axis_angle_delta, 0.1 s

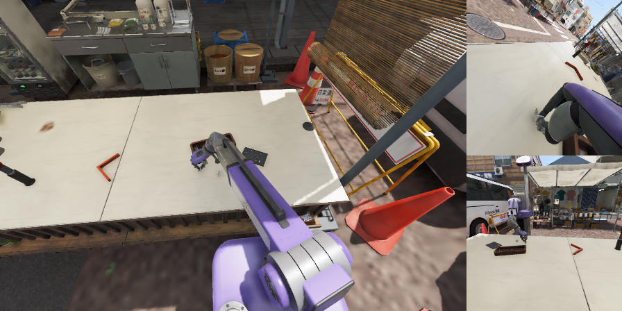R 580 301 798, 5 1 -100, -14 99 1, 0, tips 16 41 120, 17 54 120, 7 33 70, -8 29 64, -17 31 57. Base. Head -5 54. Camera 29 166 1653, 58 -5 -81, -9 -100 0

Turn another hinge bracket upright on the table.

position: -0.1 0.0 -0.1; rotation: 0.17 -0.79 0.58 10.3; thumb: 0.1 0.4 -0.2; index: 0.0 -0.4 -0.1; middle: 0.0 -0.1 0.1; ring: 0.0 0.0 0.0; little: 0.1 0.0 0.1
